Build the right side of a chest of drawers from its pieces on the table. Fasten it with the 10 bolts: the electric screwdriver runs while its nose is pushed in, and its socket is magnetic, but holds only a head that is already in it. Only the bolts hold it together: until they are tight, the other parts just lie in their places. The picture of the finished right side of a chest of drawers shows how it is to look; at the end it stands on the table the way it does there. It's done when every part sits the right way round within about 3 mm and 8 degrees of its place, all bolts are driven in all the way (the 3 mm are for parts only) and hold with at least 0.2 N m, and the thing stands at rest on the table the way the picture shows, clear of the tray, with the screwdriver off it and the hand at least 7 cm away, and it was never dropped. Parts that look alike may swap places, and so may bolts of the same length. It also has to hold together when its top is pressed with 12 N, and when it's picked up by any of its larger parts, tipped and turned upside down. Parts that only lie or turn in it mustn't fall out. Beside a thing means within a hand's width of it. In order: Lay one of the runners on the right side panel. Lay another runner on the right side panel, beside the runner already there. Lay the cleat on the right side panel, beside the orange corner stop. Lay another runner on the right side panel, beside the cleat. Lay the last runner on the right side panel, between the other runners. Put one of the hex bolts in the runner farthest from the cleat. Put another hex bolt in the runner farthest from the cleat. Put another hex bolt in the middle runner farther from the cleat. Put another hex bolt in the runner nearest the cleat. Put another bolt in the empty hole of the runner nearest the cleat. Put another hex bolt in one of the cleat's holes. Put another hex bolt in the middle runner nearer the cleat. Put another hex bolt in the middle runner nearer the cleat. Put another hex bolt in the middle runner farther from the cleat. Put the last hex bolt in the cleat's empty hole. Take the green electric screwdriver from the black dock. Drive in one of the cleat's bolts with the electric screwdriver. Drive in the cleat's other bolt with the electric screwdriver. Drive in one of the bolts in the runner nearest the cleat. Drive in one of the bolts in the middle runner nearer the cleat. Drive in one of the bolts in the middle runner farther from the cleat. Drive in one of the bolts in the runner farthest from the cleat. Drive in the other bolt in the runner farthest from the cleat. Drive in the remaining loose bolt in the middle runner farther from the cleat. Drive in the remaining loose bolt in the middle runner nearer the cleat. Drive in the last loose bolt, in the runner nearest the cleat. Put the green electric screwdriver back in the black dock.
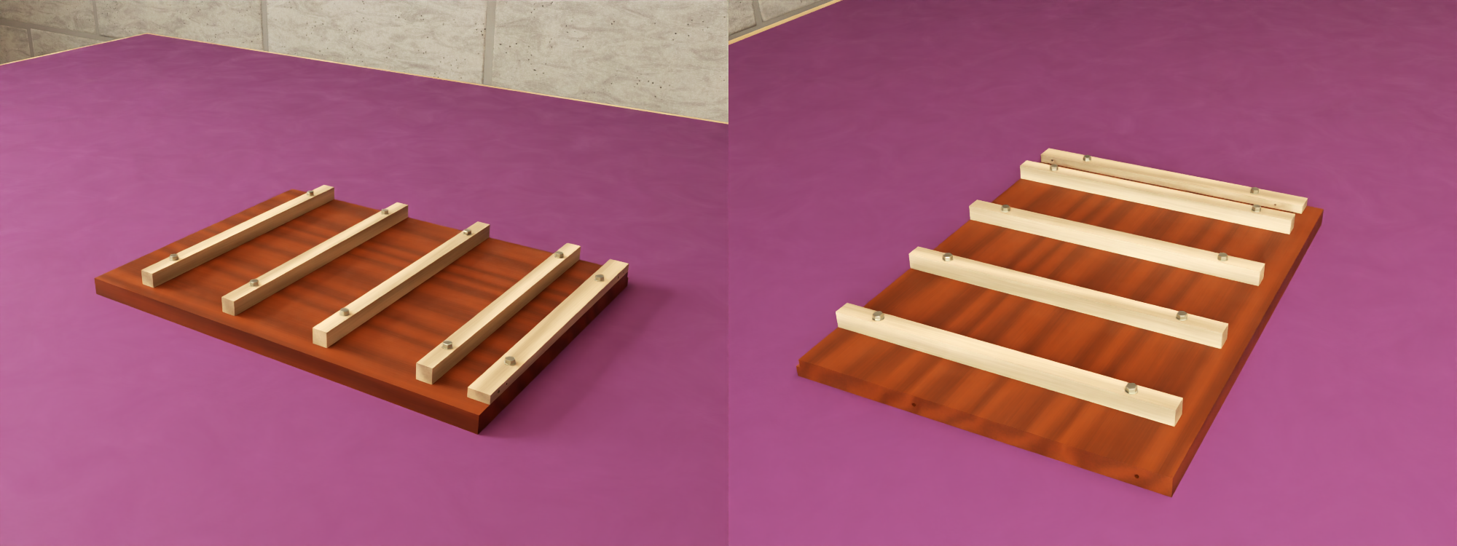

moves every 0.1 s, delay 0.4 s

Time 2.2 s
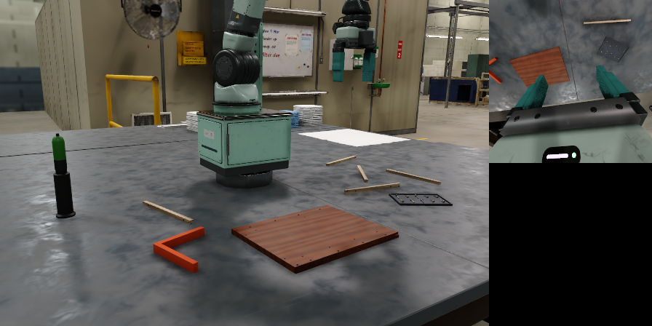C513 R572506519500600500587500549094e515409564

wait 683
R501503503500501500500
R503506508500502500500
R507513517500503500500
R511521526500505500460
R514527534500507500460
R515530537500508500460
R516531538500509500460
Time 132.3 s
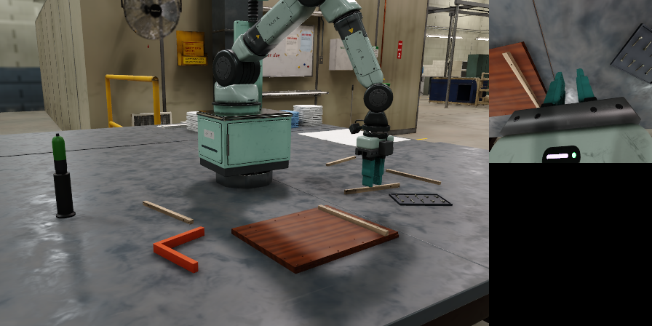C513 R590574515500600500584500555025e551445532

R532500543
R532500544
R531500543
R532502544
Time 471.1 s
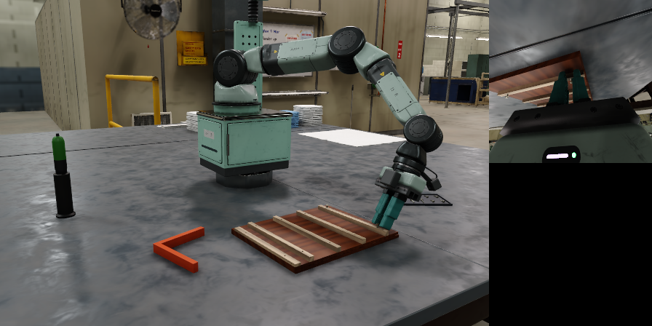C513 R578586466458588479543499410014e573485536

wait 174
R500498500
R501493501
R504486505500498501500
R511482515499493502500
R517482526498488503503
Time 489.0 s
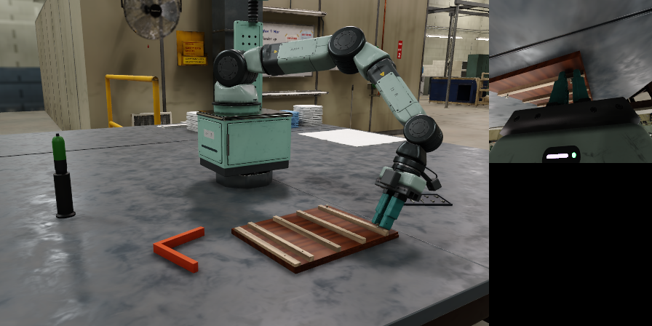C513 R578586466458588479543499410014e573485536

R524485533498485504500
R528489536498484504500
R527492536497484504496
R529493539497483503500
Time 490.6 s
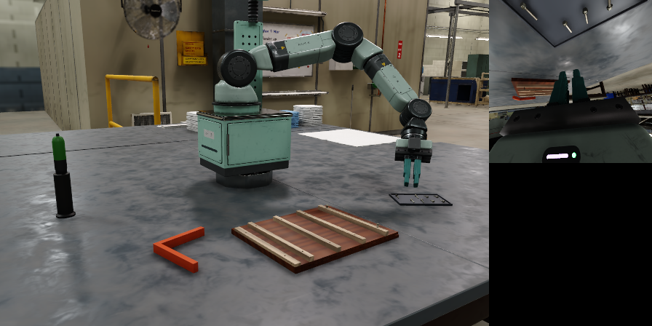C513 R618576519481576437596499471013e582478597

R508516512499495500500
R504512505500497500500
R501505501
hold
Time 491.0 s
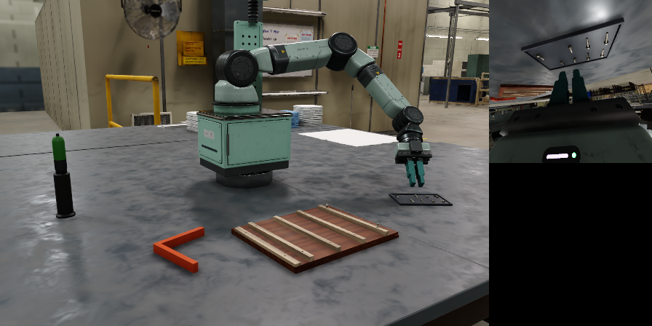C513 R628582533494571430600500492013e581486608

hold
hold
hold
hold
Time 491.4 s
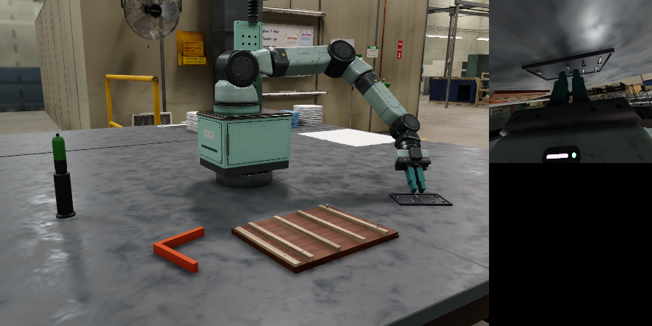C513 R630586535497571430600500495013e581489609

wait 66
R500502500
R499504500
R499504500
R500504500
R500504500
R500504500
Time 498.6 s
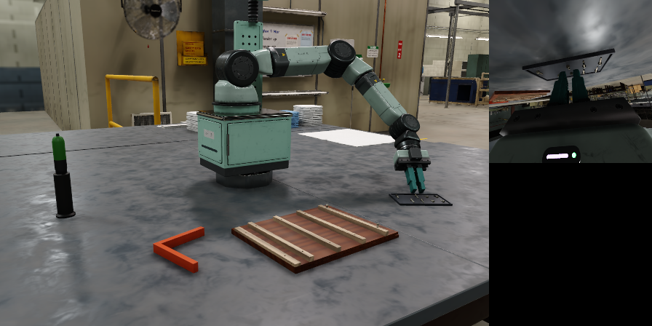C513 R630587535497571430600500495013e581489609

hold
R500501500500500500487
hold
R500501500
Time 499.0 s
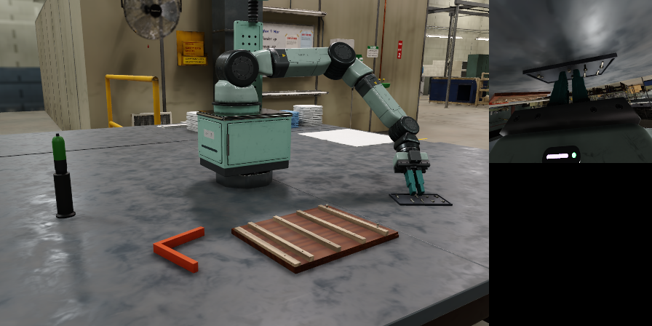C513 R630589535497571430600500495013e581491609

hold
hold
hold
hold
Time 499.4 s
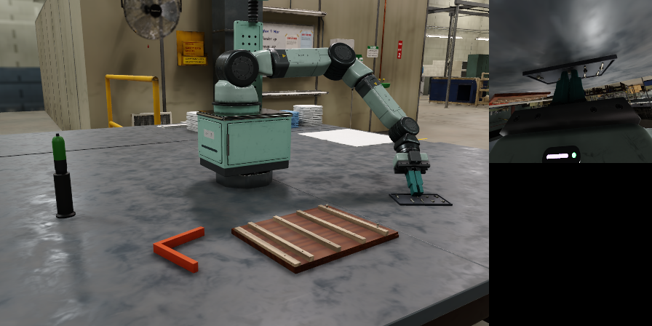C513 R630589535497571430600500495006e581491609

hold
hold
Re499505505
hold
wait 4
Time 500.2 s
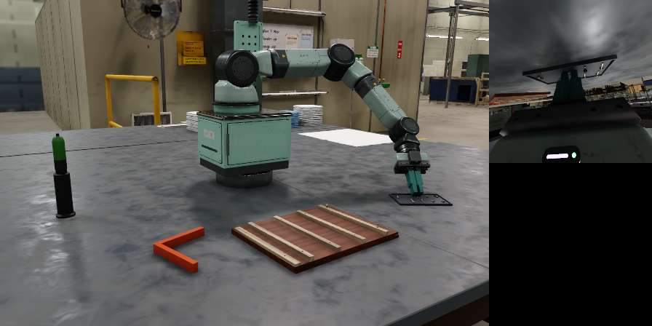C513 R630589535497571430600500495006e581492610

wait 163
R500500500
R499495500
R499489499
R494482497503495500500
R487478494506490500500
R481479492508487500500
R478483490509486501500
R478487489510485502500
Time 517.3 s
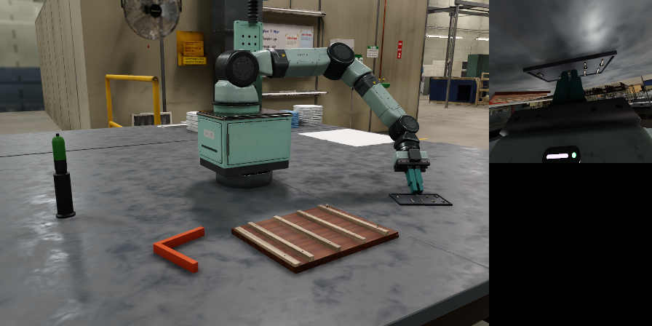C513 R629586535497571430600500496006e580487610

R479490488510485502500
R478492487510484503500
R478493488509484504500
R478493488509485504500
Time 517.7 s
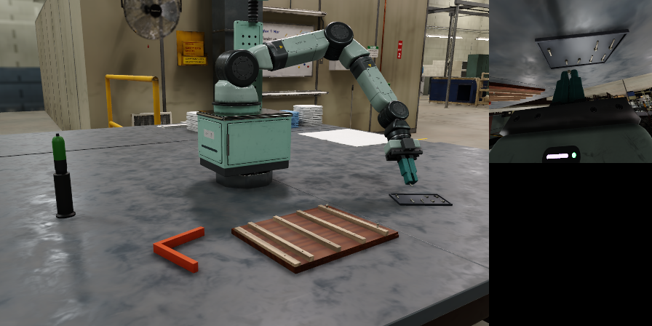C513 R621577531510579440599500516006e578467604

R478494489509485504500
R479496489509485505500
R479496488509484505500
R479497486509484506500
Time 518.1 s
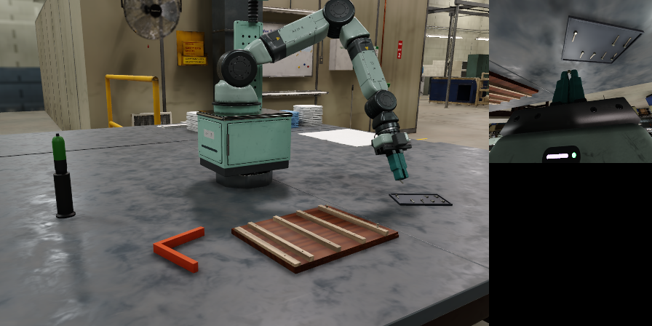C513 R611574526519588456592500540006e574452585

R480498487508485506500
R480497487508485506500
R479497487507484507500
R479497487507484507500e456503439
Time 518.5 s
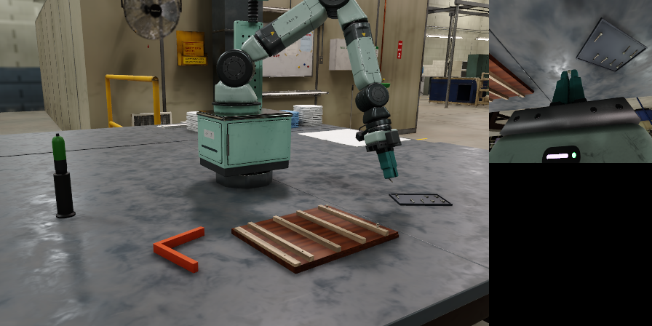C513 R602572521521594472580500560006e564442559

R479498488507485508500
R480499489506485508500
R480500489505485508500
R479501488505484509500
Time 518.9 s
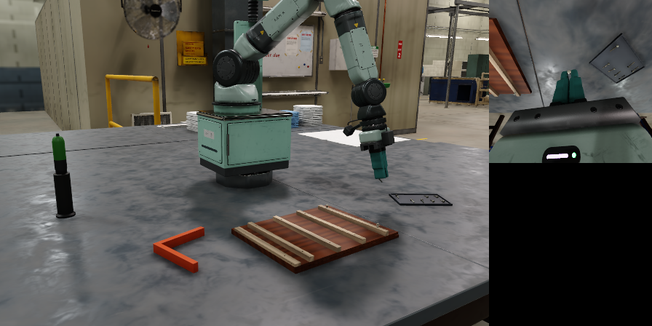C513 R593571515516598487563500578006e547440532

R480500489504484509500e480512478
R480501489503485509500
R481501489503485509500
R480501489503484510500
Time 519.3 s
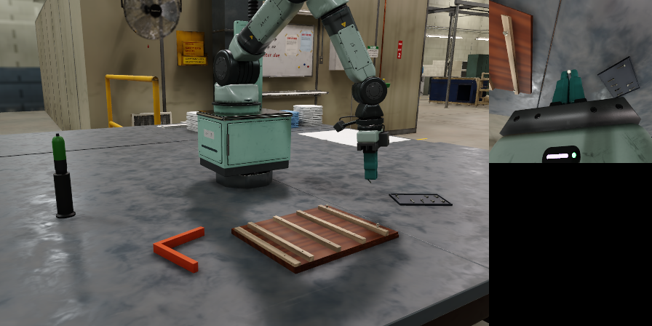C513 R584570510506600498544499590006e534445518

R480501490502485510500
R481502489501485510500
R480502489500484510500
R479502490500484510500
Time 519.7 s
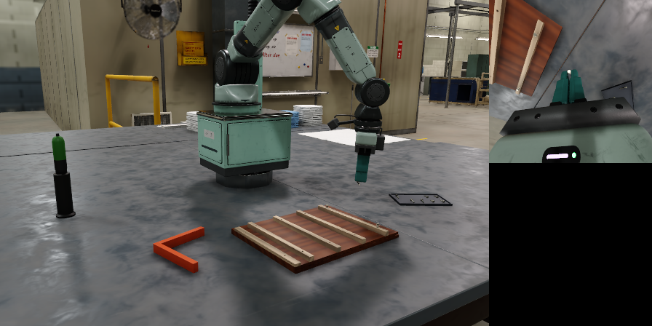C513 R575570505491600503521498598006e529449511

R479502491499484510500
R479503491498484510500
R480503491498485509500
R480504490498485509500
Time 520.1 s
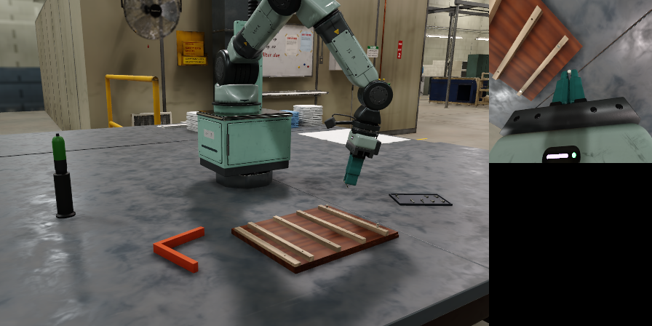C513 R567571501476597501498498600006e530451510

R479506489497484510500e505504500
R478507490496484510500
R479507491496484509500
R480508491496484508500
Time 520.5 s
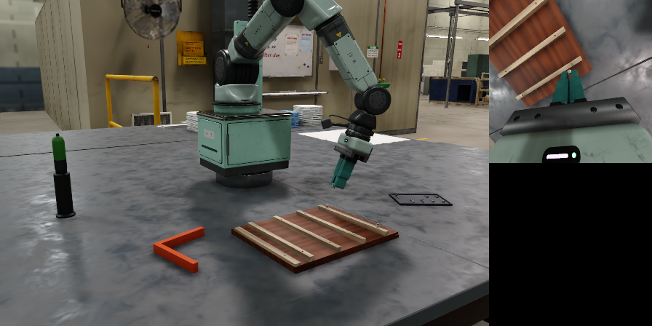C513 R558572497464593492475498597006e532452511

R480509490495485508500
R481511491495486508500
R484512493496488506500
R489512495497492504500
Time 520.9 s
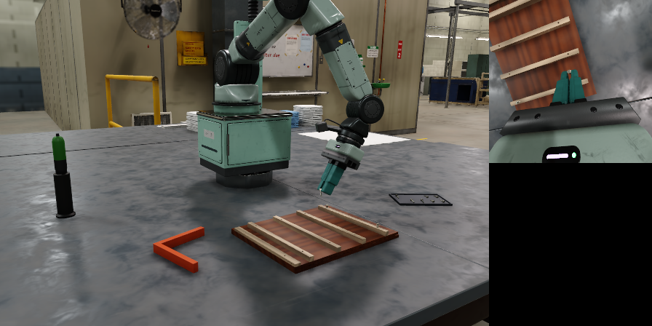C513 R548575492455586477452498588006e535454512

R494511498498495502500
R498507499
R500503500
R500501500500500500500
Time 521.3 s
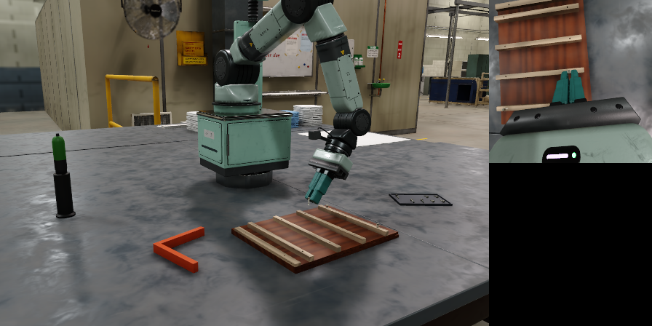C513 R541580489452579463436498577006e540458512

R500500500
hold
hold
hold
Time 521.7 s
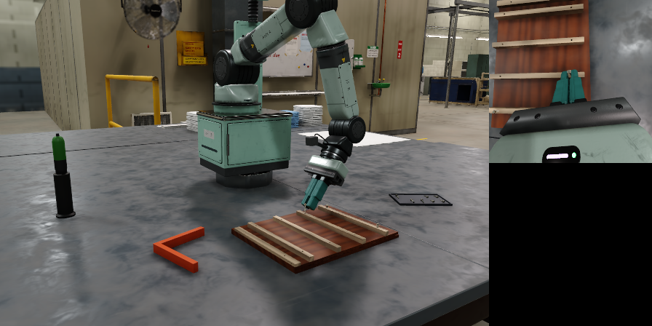C513 R540583488452578460434498575006e541460512

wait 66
R500500501
R500501502
R500501502
R500501501
R500502500
hold
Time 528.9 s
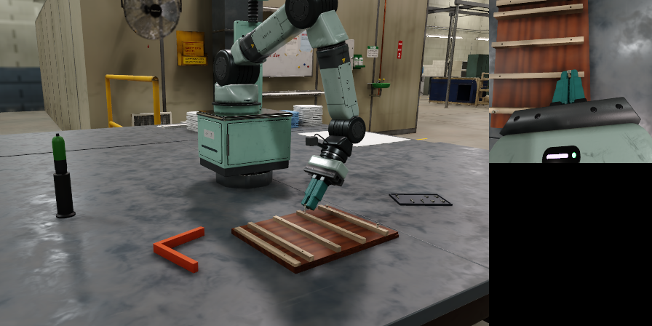C513 R540583489452578460434498575006e542460512

R500501500
R500501500
R500502500
hold
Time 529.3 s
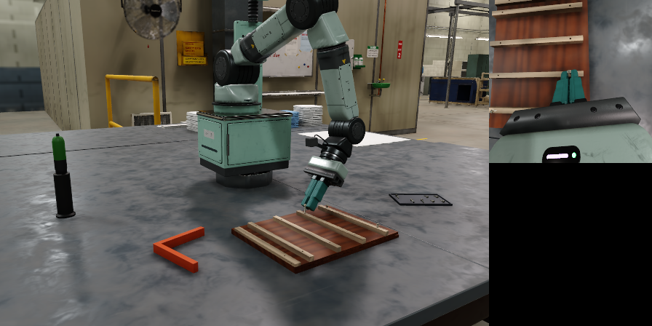C513 R540583489452578460434498575006e542460512

R500502500
R500502500
R500503500
R500503500
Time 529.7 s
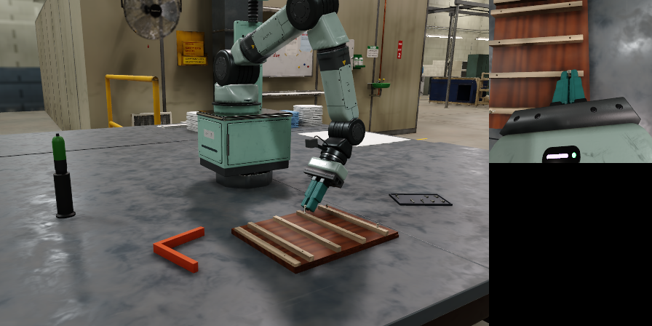C513 R540584489452578460434498575006e542461512

R500503500
R500502500
R500501500
R500501500
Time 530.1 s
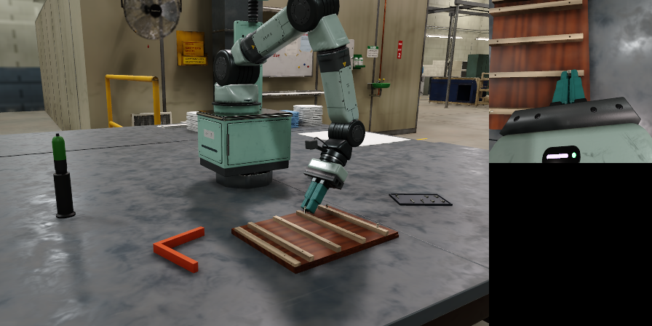C513 R540585489452578460434498575006e542462512

hold
hold
Re524494522
hold
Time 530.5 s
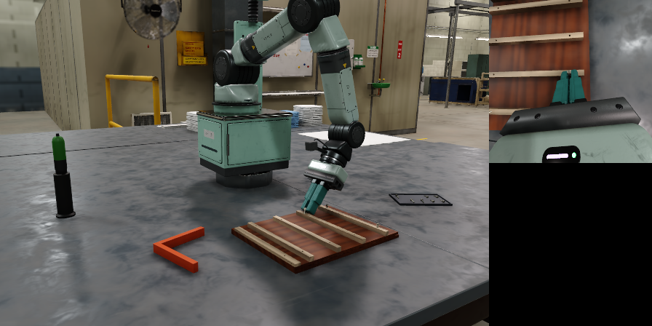C513 R540586489452578460434498575006e543462512

hold
hold
hold
hold
